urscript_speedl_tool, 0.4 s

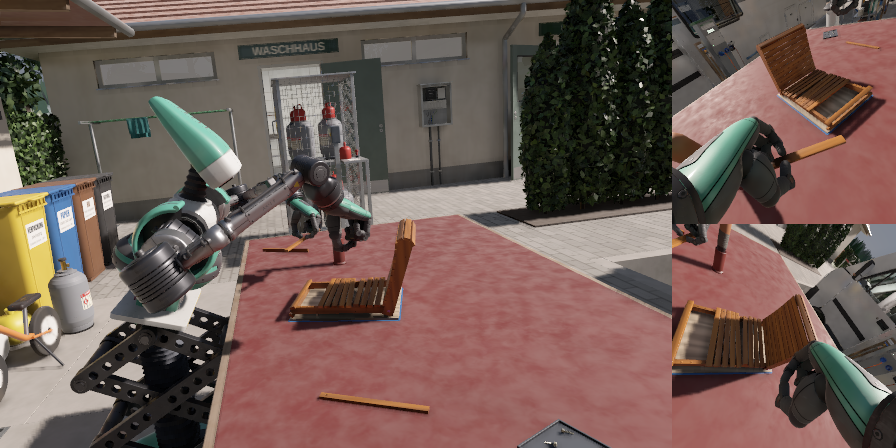R 0 287 960, 0 100 0, 67 0 74, 0, tips 17 40 106, 19 49 107, 7 44 66, -10 41 59, -21 40 53. L -134 365 1396, -16 94 -30, -89 0 45, 2, tips 18 -34 107, 19 -57 108, 7 -44 66, -10 -41 59, -22 -40 54. Base. Camera 481, -2 22 97, 100 9 0

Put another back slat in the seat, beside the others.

speedl(in_tool([0.000, 0.000, 0.000, 0.00, 0.00, 0.00]), a=5) # right
rq_move(255) # right
set_thumb([0.000, 0.000, 0.000]) # right
set_index([0.000, 0.000, 0.000]) # right
set_middle([0.000, 0.000, 0.000]) # right
set_ring([0.000, 0.000, 0.000]) # right
set_little([0.000, 0.000, 0.000]) # right
speedl(in_tool([0.163, -0.145, 0.066, 0.08, -0.02, -0.25]), a=5) # left
rq_move(255) # left
set_thumb([0.000, 0.000, 0.000]) # left
set_index([0.000, 0.000, 0.000]) # left
set_middle([0.000, 0.000, 0.000]) # left
set_ring([0.000, 0.000, 0.000]) # left
set_little([0.000, 0.000, 0.000]) # left
set_base([0.000, 0.000, 0.000])
